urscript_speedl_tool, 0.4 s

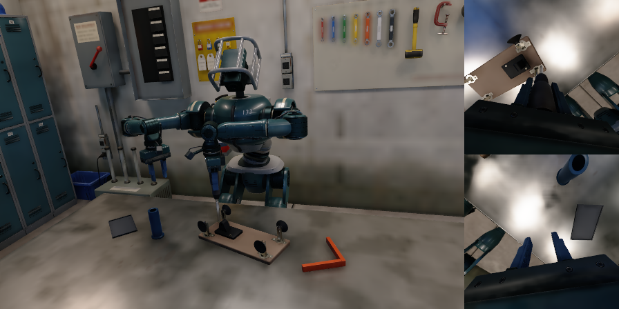R -345 495 1267, 0 100 0, -77 0 -64, 40. L -114 507 1159, -3 100 -1, -17 0 99, 35. Base. Camera 677, -3 32 95, 100 10 0

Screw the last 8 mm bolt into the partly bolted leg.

speedl(in_tool([0.000, 0.000, 0.000, 0.00, 0.00, 0.00]), a=5) # right
rq_move(163) # right
speedl(in_tool([-0.002, -0.002, 0.011, 0.00, 0.00, 0.00]), a=5) # left
rq_move(255) # left
set_base([0.000, 0.000, 0.000])
